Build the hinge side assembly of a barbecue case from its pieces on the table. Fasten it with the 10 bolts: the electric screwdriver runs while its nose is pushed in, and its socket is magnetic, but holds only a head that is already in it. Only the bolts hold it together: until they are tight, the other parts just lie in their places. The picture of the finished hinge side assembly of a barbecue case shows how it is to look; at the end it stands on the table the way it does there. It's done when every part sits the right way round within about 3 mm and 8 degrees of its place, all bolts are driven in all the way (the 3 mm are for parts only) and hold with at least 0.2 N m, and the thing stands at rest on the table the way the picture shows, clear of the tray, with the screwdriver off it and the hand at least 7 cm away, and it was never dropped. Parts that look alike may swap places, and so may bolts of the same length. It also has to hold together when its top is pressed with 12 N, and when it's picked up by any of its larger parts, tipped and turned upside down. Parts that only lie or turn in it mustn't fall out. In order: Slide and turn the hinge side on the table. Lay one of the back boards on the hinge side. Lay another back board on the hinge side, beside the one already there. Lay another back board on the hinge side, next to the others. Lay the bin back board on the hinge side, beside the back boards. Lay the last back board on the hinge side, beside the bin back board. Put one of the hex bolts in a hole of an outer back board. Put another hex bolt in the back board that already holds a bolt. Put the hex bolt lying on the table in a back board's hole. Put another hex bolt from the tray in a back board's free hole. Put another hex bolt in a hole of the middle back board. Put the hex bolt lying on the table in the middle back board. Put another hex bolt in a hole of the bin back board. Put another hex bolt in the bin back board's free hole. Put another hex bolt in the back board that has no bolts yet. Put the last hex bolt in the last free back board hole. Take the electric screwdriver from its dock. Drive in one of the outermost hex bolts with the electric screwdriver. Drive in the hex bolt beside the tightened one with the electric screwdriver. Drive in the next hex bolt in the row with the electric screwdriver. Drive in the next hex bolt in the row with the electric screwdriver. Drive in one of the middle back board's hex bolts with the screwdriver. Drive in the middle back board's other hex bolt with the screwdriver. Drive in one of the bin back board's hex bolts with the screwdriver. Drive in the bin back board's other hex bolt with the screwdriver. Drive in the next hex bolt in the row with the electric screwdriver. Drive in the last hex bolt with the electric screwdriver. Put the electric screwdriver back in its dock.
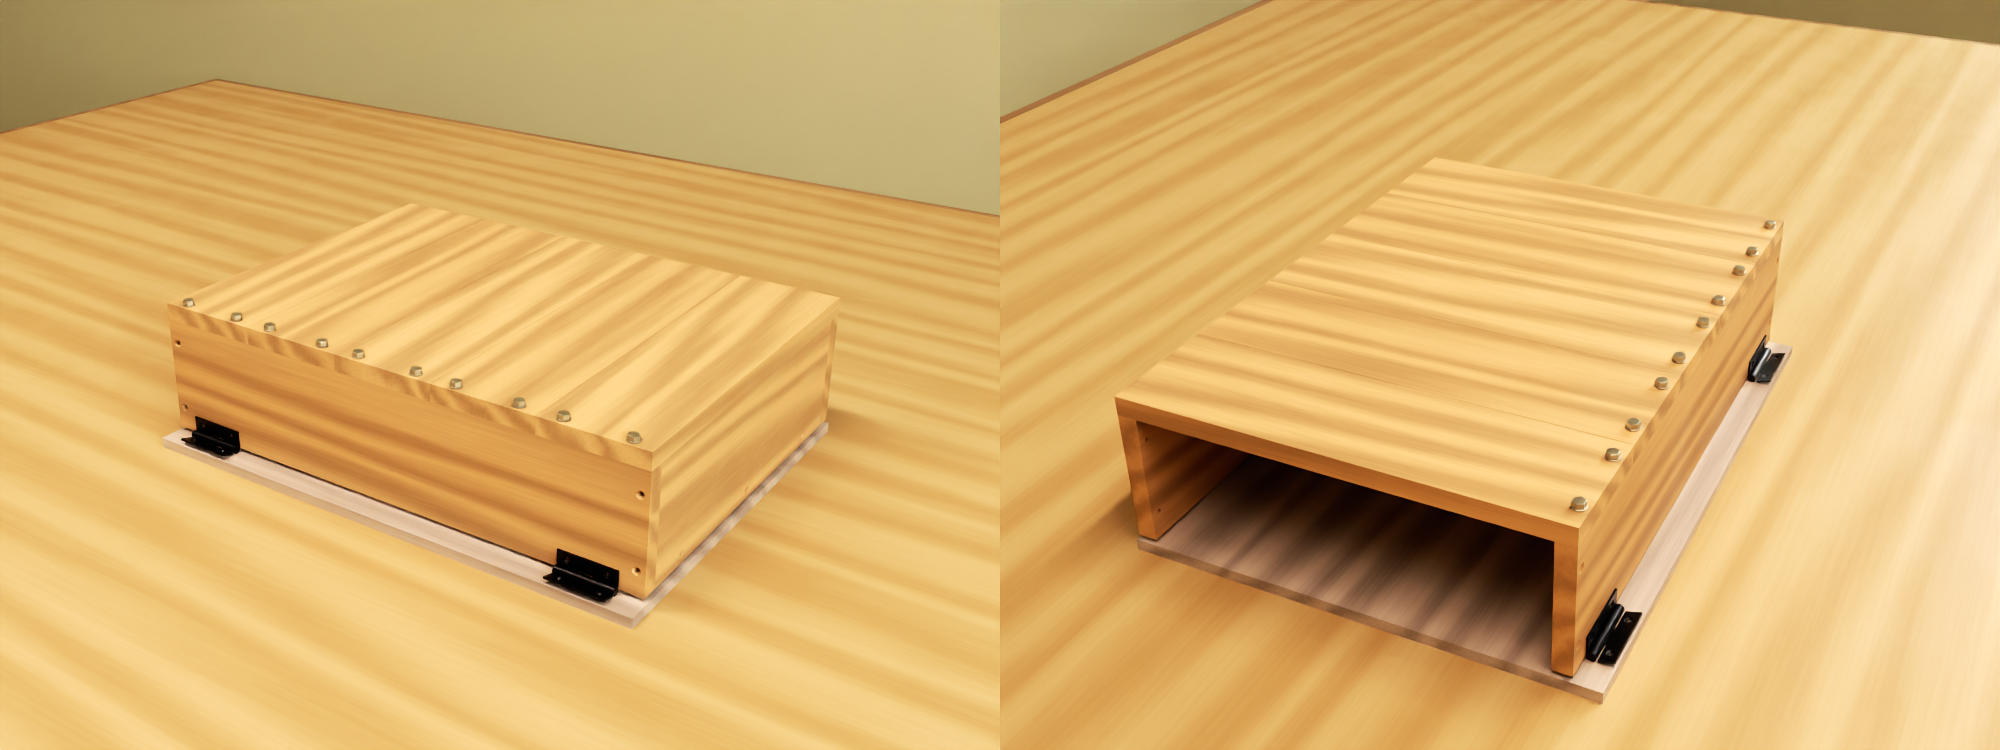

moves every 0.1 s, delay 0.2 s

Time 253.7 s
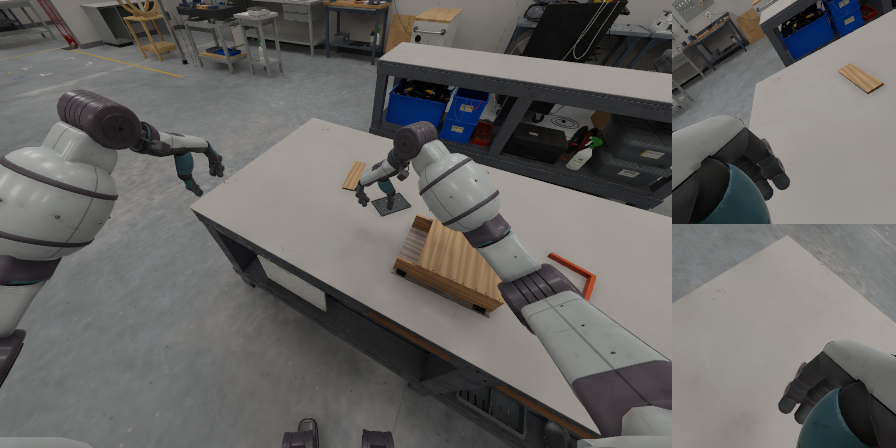C550 R532633387522597494414522545067t521514653i530601654m506601654e604612295 L406600375500600500475500403066t521485653i530399655m506399654e352598261 E500550

B543541500
B542540500
B540538501
B538537501
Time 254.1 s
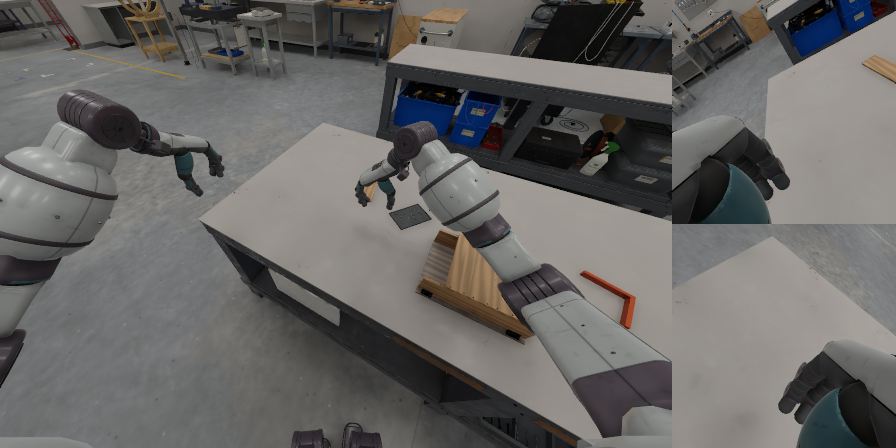C551 R533633387522597494414522545067t521514653i530601654m506601654e604612295 L406600375500600500475500403066t521485653i530399655m506399654e352598260 E500550

B536535500
B534532500
B531529500
B528526501
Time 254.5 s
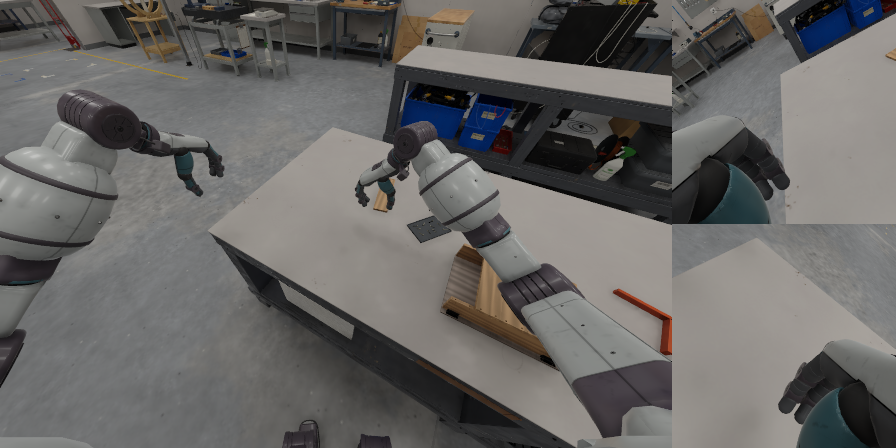C551 R533633387522597494414522545067t521514653i530601654m506601654e605612295 L406600375500600500475500403066t521485653i530399655m506399654e353598260 E500550

B524523500
B521520500
B517516500
B513512500
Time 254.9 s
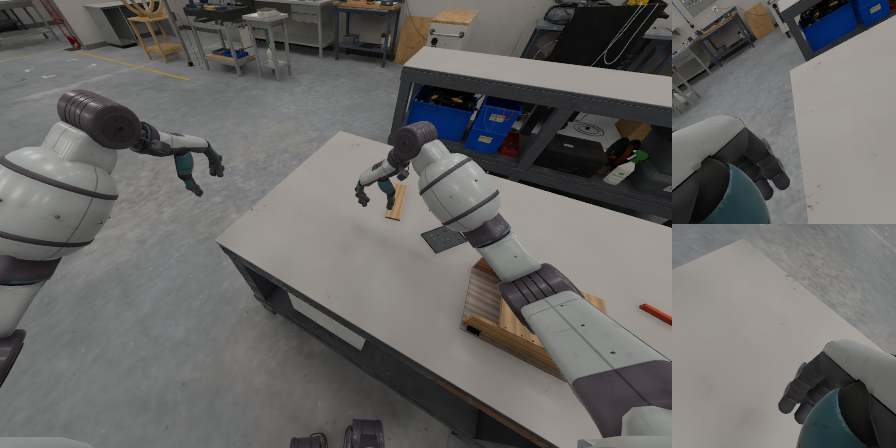C551 R533634387522597494414522545067t521514653i530601654m506601654e604612295 L406600375500600500475500403066t521485653i530399655m506399654e352598260 E500550

B509508500
hold
hold
hold
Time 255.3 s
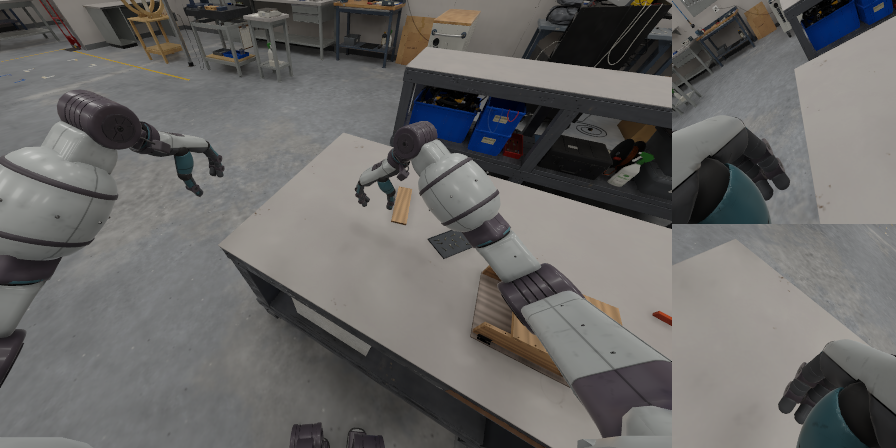C551 R533634387522597494414523545067t521514653i530601654m506601654e605612294 L406601375500600500475500403066t521485653i530399655m506399654e353598260 E500550

hold
hold
hold
hold
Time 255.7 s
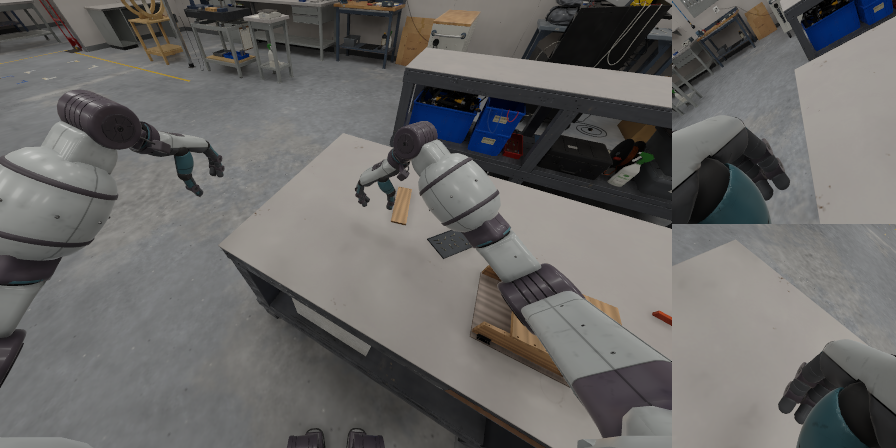C550 R532633387522597494414522545067t521514653i530601654m506601654e604612295 L406600375500600500475500403066t521485653i530399655m506399654e352598261 E500550

hold
hold
hold
hold
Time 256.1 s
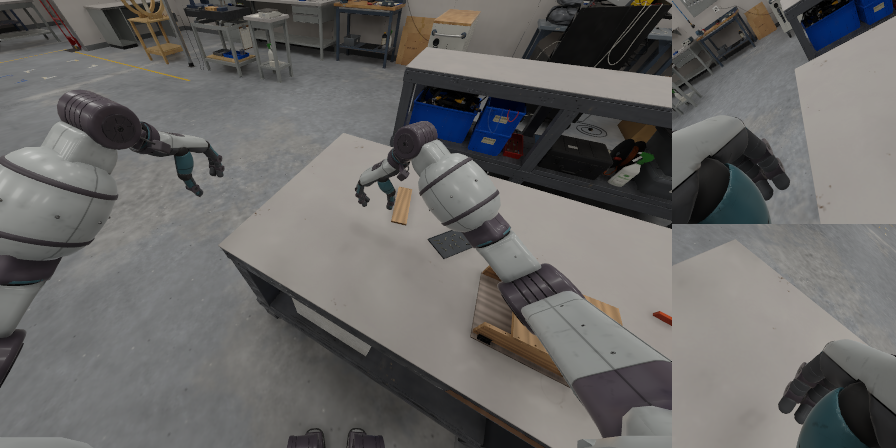C551 R532633387522597494414522545067t521514653i530601654m506601654e604612295 L406600375500600500475500403066t521485653i530399655m506399654e352598261 E500550

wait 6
Ri500501500m500501500
R504502504500500501500t500498500i500503500m500503500
R509505509500499502500t500499500i500501500m500501500
R518511517501498503500t500498500i500502500m500502500
R526515525501497504500
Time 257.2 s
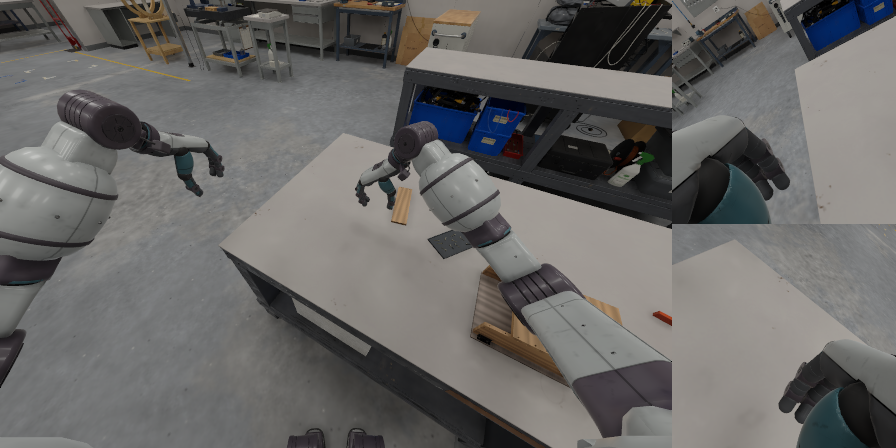C550 R534634388521598494413521545069t521513653i530603654m506603654e605612295 L406600375500600500475500403066t521485653i530399655m506399654e352598261 E500550

R532518531501497505500
R534519534501497506500t500499500
R534521534502497506500
R534520533502497506500
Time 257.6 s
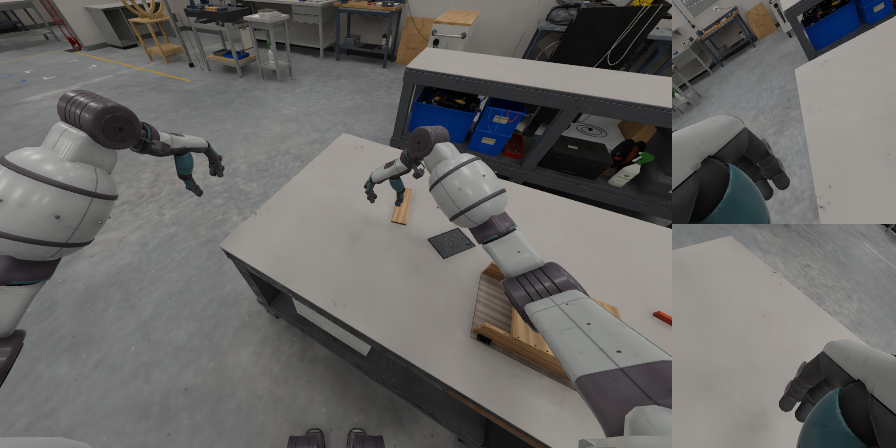C551 R545641400514599496410515541071t521512653i530604654m506604654e605610296 L406600375500600500475500403066t521485653i530399655m506399654e352598261 E500550

R533519533502496506500
R533519534502496506500
R533518533502497506500
R531519531502498505500
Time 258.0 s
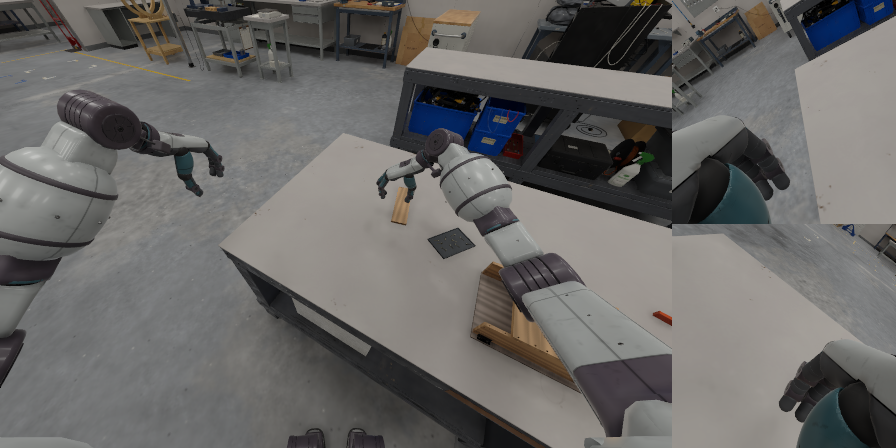C550 R558649414505600498407505536072t521512653i530604654m506604654e603606301 L406600375500600500475500403066t521485653i530399655m506399654e352598261 E500550

R524515524502498503500
R516510517502498502500
R509504509
hold
